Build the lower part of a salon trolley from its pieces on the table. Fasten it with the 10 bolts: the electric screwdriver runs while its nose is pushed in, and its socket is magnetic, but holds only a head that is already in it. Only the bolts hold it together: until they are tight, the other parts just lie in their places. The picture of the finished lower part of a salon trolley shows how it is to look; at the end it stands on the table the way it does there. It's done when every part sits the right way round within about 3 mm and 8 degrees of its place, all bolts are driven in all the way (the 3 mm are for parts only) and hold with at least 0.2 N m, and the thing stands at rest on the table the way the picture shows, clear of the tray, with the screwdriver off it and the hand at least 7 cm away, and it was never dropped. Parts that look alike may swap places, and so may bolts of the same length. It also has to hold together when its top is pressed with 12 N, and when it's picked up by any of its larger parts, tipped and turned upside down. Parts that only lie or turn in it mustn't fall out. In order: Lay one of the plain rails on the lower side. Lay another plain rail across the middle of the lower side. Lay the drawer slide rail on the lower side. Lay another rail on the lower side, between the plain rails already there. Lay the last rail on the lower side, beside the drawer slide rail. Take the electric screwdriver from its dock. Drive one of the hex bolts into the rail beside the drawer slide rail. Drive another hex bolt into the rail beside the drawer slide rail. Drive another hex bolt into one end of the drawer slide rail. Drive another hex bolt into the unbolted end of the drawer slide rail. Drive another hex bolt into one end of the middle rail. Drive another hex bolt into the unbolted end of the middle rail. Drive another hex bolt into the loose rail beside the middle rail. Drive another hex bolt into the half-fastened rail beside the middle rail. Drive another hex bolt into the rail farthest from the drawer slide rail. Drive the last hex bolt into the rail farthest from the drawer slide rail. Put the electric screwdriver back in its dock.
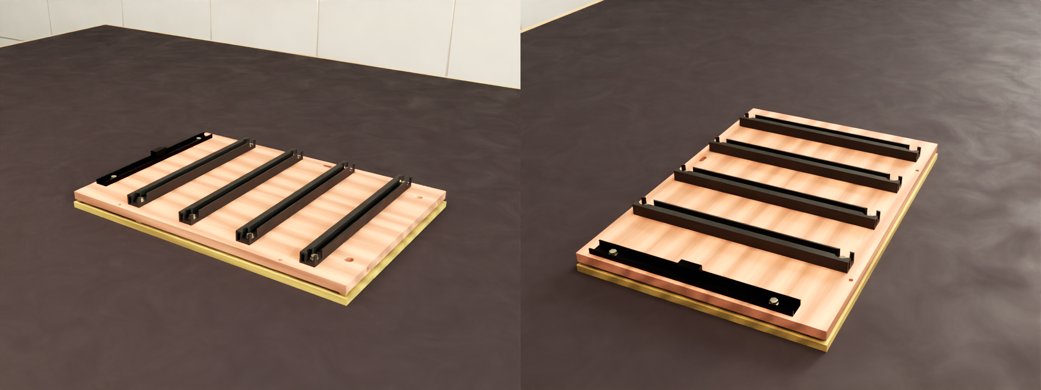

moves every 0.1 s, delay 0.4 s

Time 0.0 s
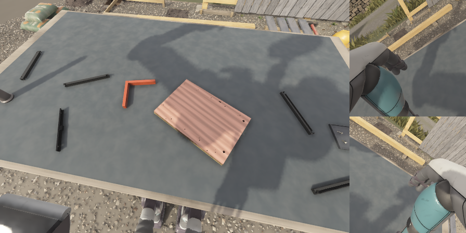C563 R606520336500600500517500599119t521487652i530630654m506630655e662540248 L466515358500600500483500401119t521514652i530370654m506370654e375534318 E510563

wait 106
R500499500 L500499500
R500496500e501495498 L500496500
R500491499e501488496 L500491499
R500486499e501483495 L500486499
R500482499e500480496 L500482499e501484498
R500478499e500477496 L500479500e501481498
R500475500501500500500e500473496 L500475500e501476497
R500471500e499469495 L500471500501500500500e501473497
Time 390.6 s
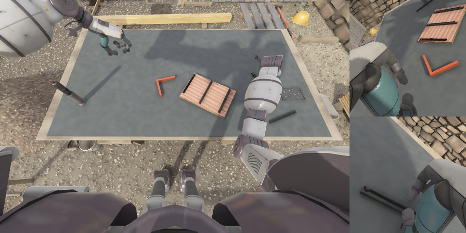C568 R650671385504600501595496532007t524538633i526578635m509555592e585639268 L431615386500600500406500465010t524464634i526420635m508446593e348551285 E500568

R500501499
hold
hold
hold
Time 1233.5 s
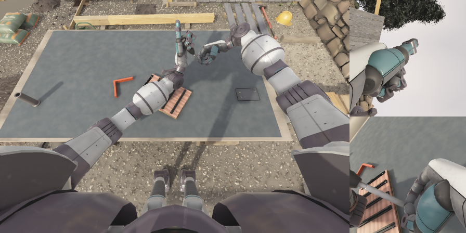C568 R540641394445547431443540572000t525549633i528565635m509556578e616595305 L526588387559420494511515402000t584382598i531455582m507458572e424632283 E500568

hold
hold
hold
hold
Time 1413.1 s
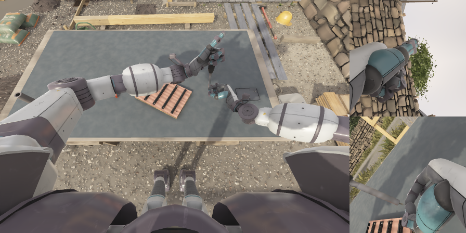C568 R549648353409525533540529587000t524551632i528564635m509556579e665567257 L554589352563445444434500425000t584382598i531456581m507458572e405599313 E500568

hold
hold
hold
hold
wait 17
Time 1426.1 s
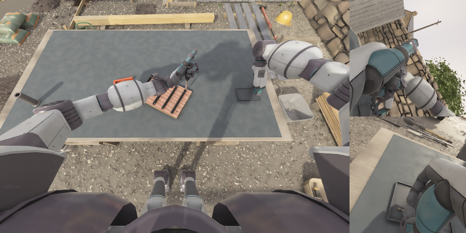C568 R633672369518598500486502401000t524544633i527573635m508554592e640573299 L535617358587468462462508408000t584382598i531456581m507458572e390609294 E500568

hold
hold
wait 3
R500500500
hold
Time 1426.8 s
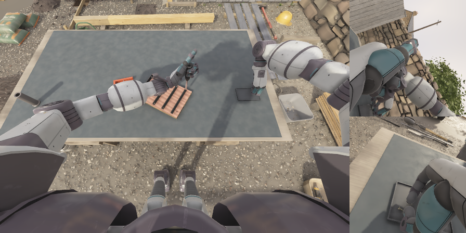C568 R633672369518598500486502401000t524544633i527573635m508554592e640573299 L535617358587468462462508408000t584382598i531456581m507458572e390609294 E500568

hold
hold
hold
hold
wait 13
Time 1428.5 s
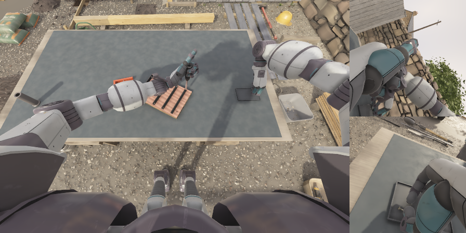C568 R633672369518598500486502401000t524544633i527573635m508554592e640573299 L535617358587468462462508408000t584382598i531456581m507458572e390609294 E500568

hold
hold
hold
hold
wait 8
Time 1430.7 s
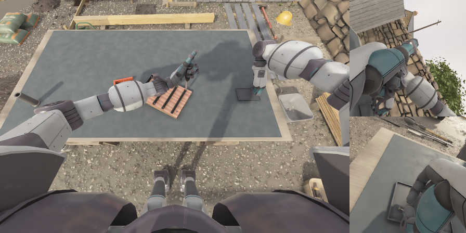C568 R633672369518598500486502401000t524544633i527573635m508554592e640573299 L535618358587468462462508408000t584382598i531456581m507458572e391609294 E500568

L500502500
L500499500
L500499500
hold
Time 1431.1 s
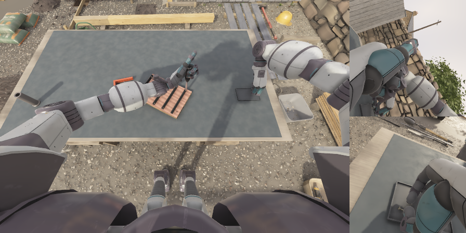C568 R633672369518598500486502401000t524544633i527573635m508554592e640573299 L535620358587468462462508408000t584382598i531456581m507458572e391610294 E500568

hold
hold
hold
hold
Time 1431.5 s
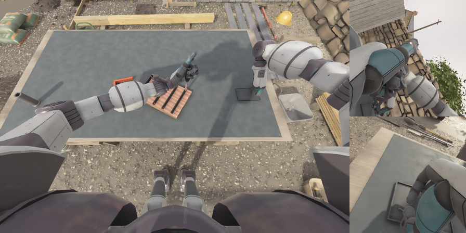C568 R633672369518598500486502401000t524544633i527573635m508554592e640573299 L535620358587468462462508408000t584382598i531456581m507458572e391610294 E500568

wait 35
L499500500
hold
L500500499
hold
L500500499
hold
L499500501
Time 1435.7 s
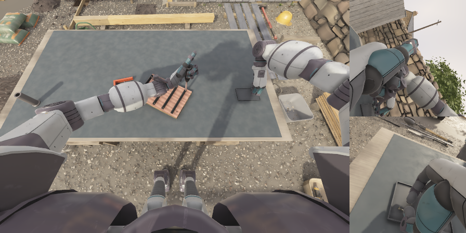C568 R633672369518598500486502401000t524544633i527573635m508554592e640573299 L535620358587468462462508408000t584382598i531456581m507458572e391610294 E500568

L499500502
L499500502
hold
L499499499
L499499498
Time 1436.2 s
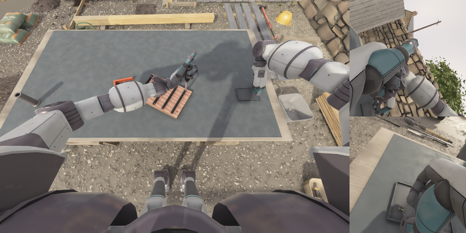C568 R633672369518598500486502401000t524544633i527573635m508554592e640573299 L535620359587468462462508408000t584382598i531456581m507458572e391610294 E500568

hold
hold
L500500501
hold
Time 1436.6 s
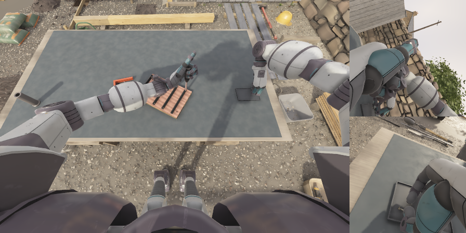C568 R633672369518598500486502401000t524544633i527573635m508554592e640573299 L535620358586467462462508408000t584382598i531456581m507458572e391610293 E500568

hold
L501500500
L502501500
L502502500
L502502500
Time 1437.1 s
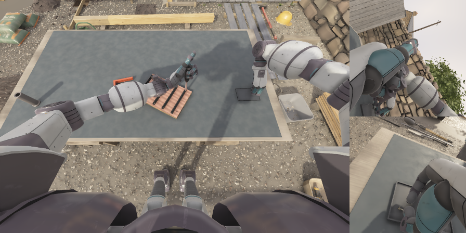C568 R633672369518598500486502401000t524544633i527573635m508554592e640573299 L535620359586467462462508408000t584382598i531456581m507458572e391610293 E500568

L501502500
L500502500
L500502500
hold
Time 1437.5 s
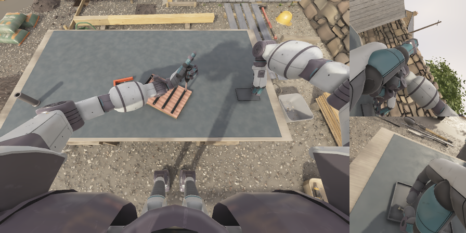C568 R633672369518598500486502401000t524544633i527573635m508554592e640573299 L535621359587467462462507408000t584382598i531456581m507458572e392610294 E500568

L500500500
hold
hold
hold
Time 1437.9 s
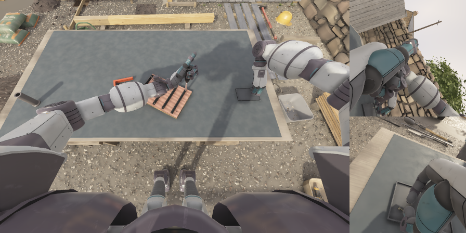C568 R633672369518598500486502401000t524544633i527573635m508554592e640573299 L535621359587468462462507408000t584382598i531456581m507458572e392610294 E500568

hold
hold
hold
hold
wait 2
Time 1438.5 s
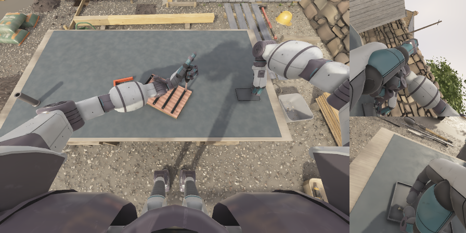C568 R633672369518598500486502401000t524544633i527573635m508554592e640573299 L535621359587468462462507408000t584382598i531456581m507458572e392610294 E500568

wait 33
L500501500
L500502500
L501503500
L501504500
hold
L500503500
L500503500
L501504500
hold
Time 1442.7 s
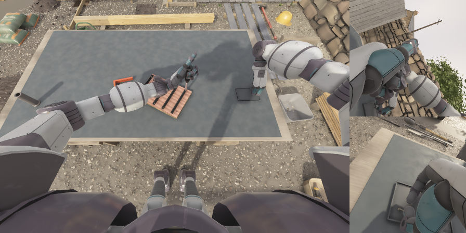C568 R633672369518598500486502401000t524544633i527573635m508554592e640573299 L536622359587469462462508408000t584382598i531456581m507458572e392610294 E500568

hold
hold
hold
hold
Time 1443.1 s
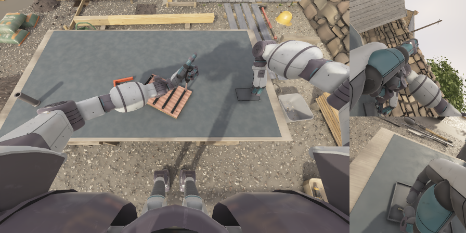C568 R633672369518598500486502401000t524544633i527573635m508554592e640573299 L536622359587469462462508408000t584382598i531456581m507458572e392610294 E500568

hold
L499503501
L499504501
hold
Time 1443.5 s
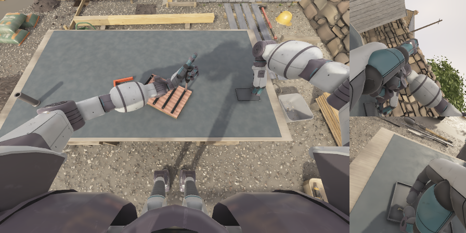C568 R633672369518598500486502401000t524544633i527573635m508554592e640573299 L536622359587470462462508408000t584382598i531456581m507458572e392610294 E500568

L500504500
hold
hold
L499504501
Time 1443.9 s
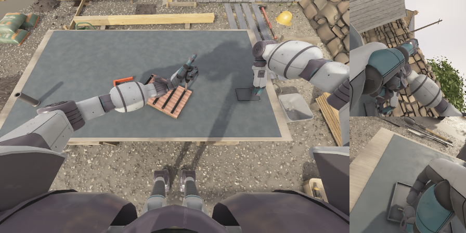C568 R633672369518598500486502401000t524544633i527573635m508554592e640573299 L536623359587469462462508408000t584382598i531456581m507458572e392610294 E500568

hold
hold
L500504500
hold
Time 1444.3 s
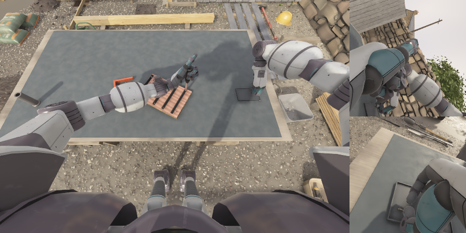C568 R633672369518598500486502401000t524544633i527573635m508554592e640573299 L536623359587470462462508408000t584382598i531456581m507458572e392610294 E500568

hold
L499504501
L499505501
R502502500500502500500
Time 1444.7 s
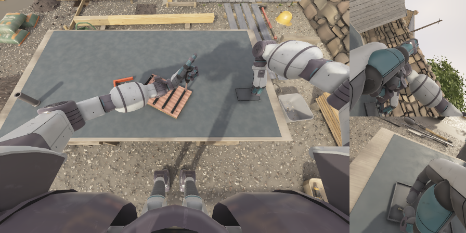C568 R633672369518598500486502401000t524544633i527573635m508554592e640573299 L536623358587470462462508408000t584382598i531456581m507458572e392610294 E500568

R505505500500505500500
R506507500
R503508500500502500500
R500507501
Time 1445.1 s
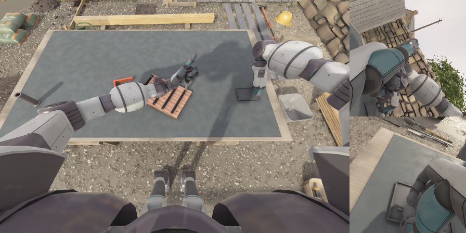C568 R633672369518598500486502401000t524544633i527573635m508554592e640573299 L536623359587470462462508408000t584382598i531456581m507458572e392610294 E500568

R500506501 L499504501
R500504500
R500504500
R501504500 L500505501
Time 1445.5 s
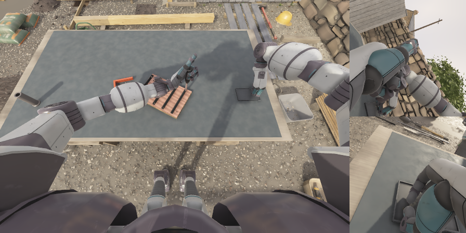C568 R634675368518598499481502402000t524544633i527573635m508554592e639575299 L536624358587470462462508408000t584382598i531456581m507458572e392610294 E500568

hold
R501503500i500500501
Rt500500501
Rt500504501i500497501
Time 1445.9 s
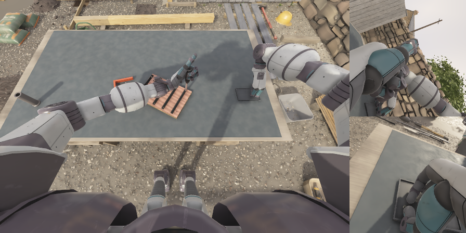C568 R635677368518598499481502402000t524544633i527573635m508554592e638575299 L536624359587470462462508408000t585382598i531455582m507458573e393610294 E500568

Ri500496501
Rt500504500i500495500
Rt500503500i500495500
Rt500503500
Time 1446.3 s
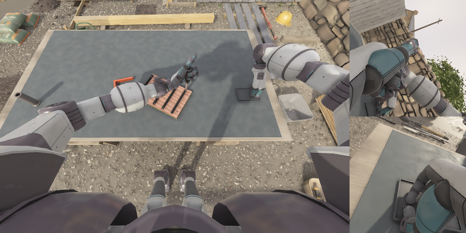C568 R635677369518598499481502402000t524545633i527572635m508554592e638575300 L536624359587470462462508408000t585382598i531456581m507458572e393610294 E500568

hold
Rt500499500
Rt501502499i501497499m500500498
Rt501503498i501496498m501500496
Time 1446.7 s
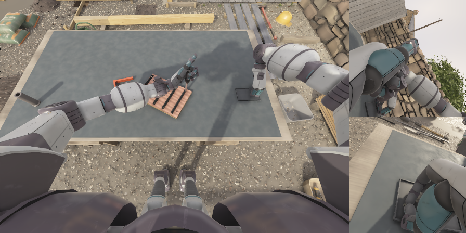C568 R635677368518598499481502402000t524549633i528566635m508554592e638575300 L536624359587470462462508408000t585382598i531456581m507458572e393610294 E500568

R500503501
Rt500503499m500500496
Rm500500496
Rm500500496
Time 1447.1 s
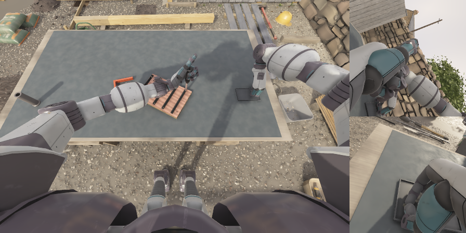C568 R635677368518598499481502402000t524549632i528565635m508554590e638575300 L536624359587470462462508408000t585382598i531456581m507458572e393610294 E500568

Rm500500496
Rm500500496 L499505501
Rm500500496
Rm500501497
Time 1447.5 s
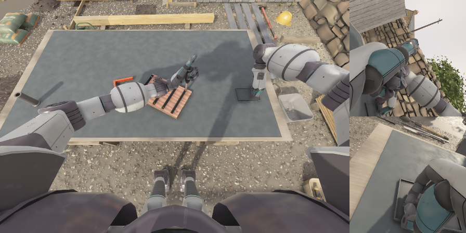C568 R635677368518598499481502402000t524549632i528565635m509554585e638575300 L536624359587470462462508408000t585382598i531456581m507458572e393610294 E500568

Rm500501498
Rm500502498
hold
hold
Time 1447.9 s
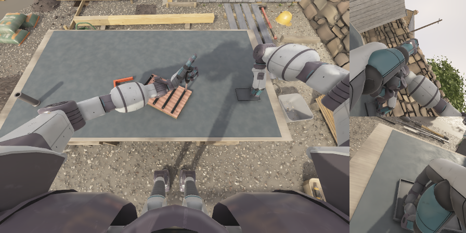C568 R635677369518598499481502402000t524549632i528565635m509554581e638575300 L536624359587470462462508408000t585382598i531456581m507458573e393610294 E500568

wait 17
L499504501
R500502501 L499502501
R500501501 L499501502499499498500
R499499501 L499500503499497499500
R499498500 L500500503499496499500
R500497500 L500499503500496498500
R500498500 L500499503500496499500
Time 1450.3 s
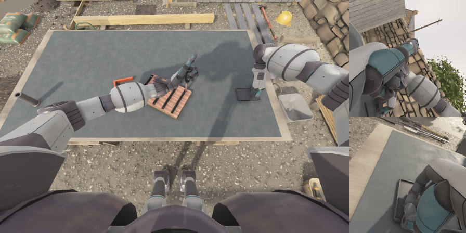C568 R635677368518598499481502402000t524549632i528565635m509556578e638575299 L536623359587470462462508408000t585382598i531456581m507458572e392610294 E500568

R500498501 L499498502500497499500
R500497500 L499498501500497499500
R500496499 L500498501501497500500
R500497499 L502498500501497500500
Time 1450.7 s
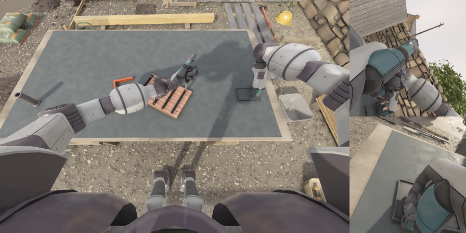C568 R634676368518598499481502402000t524549633i528565635m509556578e639575299 L536623360589469466467508406000t584382598i531456581m507458572e392612291 E500568

R500497499 L503497500501497501500
L502499500500499501500
L499498501500501501500
L499500500500502501500
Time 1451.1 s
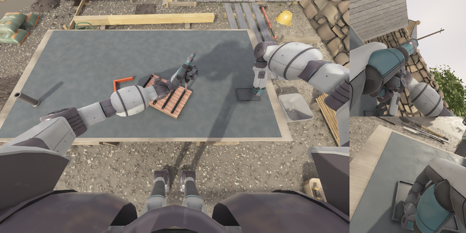C568 R634674368518598499481502402000t524549633i528565635m509556578e639574298 L536622360590468471472508404000t584382598i531456581m507458572e393616287 E500568

L499499498501502501500
L500500498501502501500
hold
hold
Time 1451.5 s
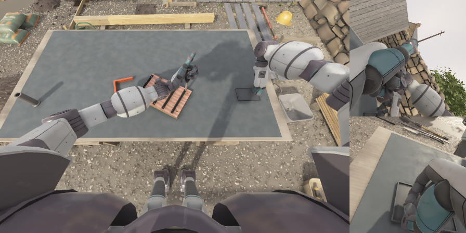C568 R634673368518598499481502402000t524549633i528565635m509556578e640574298 L536622361590468472473507404000t584382598i531456581m507458572e393616287 E500568

hold
hold
hold
hold
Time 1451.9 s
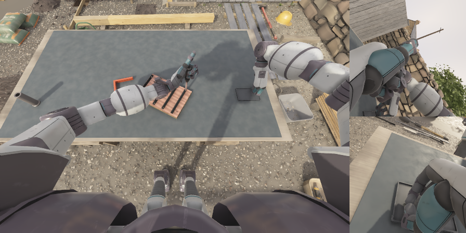C568 R634673368518598499481502402000t524549633i528565635m509556578e640574298 L536621360590468469470508405000t584382598i531456581m507458572e393614289 E500568

Rt501503498
hold
hold
hold
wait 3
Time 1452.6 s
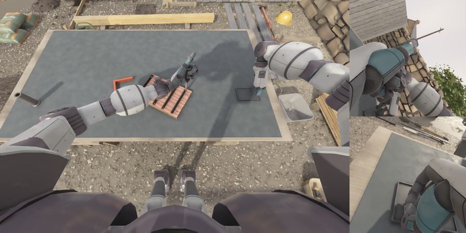C568 R634673368518598499481502402000t524549633i528565635m509556578e640574298 L536621360590468469470508405000t584382598i531456581m507458572e393614289 E500568

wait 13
Ri500498499
hold
hold
hold
hold
hold
hold
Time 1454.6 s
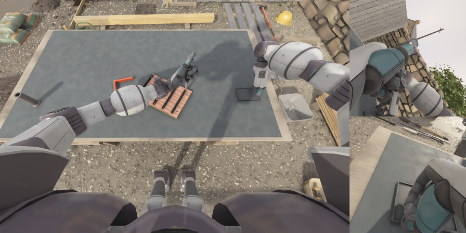C568 R634673368518598499481502402000t524549633i528565635m509556578e640574298 L536621360590468469470508405000t584382598i531456581m507458572e393614289 E500568

hold
L500500500500500500500
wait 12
R500498500 L500499500
R500494500 L500498499
R500489500501499500500 L500496500
R498485499502498500500 L501492500
R494484497503495500500 L501490499
R489485495505492499500 L500489498
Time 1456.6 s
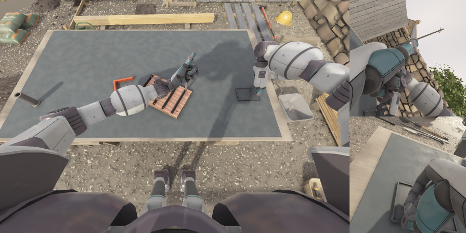C568 R634672368518598499481502402000t524549633i528565635m509556578e640573298 L536621360590468469470508405000t584382598i531456581m507458572e392614289 E500568

R484486493507489499500 L499489499
R479488492509486499500 L499489500
R477491490510485499500e517487483 L500488500
R478493489510484498500 L501488499499500500500
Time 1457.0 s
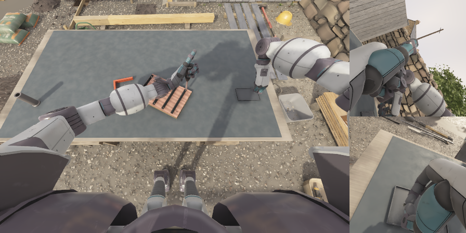C568 R632666367518598505488507401000t524549633i528565635m509556578e645570294 L536618360590468469470508405000t584382598i531456581m507458572e392614289 E500568

R478493490511484499500 L501486498
R477493490511484499500 L501485496499501499500
R477492490510485499500 L501484496
R477492491510485499500 L501485497499500499500
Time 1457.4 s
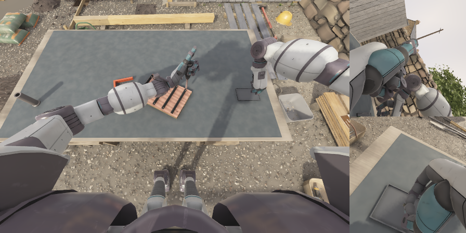C568 R624662365518596521507520402000t524549633i528565635m509556578e651566288 L536613360589467469470508405000t584382598i531456581m507458572e391613289 E500568

R477492492510484499500 L501485497499500499500
R478494491511484499500 L501485496499501499500
R478494490511484499500 L502483495499501499500
R480493490511484498500 L502483496499501499500
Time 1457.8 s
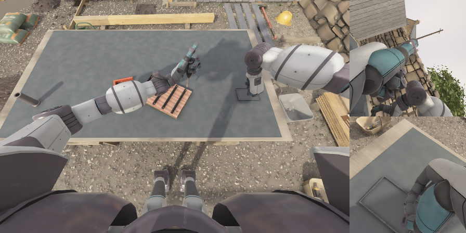C568 R613658361512590542533536413000t524549633i528565635m509556578e657562280 L536606359589465470470506405000t584382598i531456581m507458572e389612289 E500568

R480493492511484498500 L501483496499501499500
R479494492511484499500 L500483497499500499500
R479495492511484499500 L501484496498500499500
R479494492511484499500 L501486496498501499500
